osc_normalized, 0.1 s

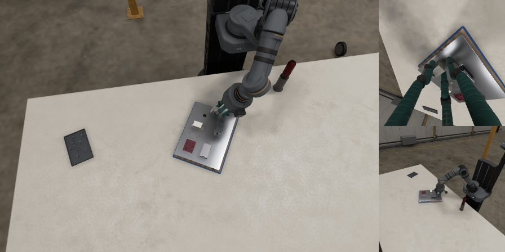R 475 -182 48, -17 -30 -94, 46 82 -34, 37. Base. Camera 935 -365 1002, -40 4 -92, 14 99 -2

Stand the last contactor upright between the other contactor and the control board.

[0.000, 0.000, 0.000, 0.000, 0.000, 0.000, 0.66, 0.000, 0.000, 0.000]
